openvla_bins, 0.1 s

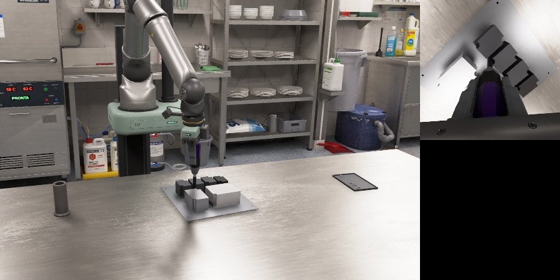R -49 58 1369, 1 91 42, 23 -41 88, 31. Base. Camera 595, 2 -96 -29

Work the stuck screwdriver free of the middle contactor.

128 128 128 128 128 128 0 128 128 128
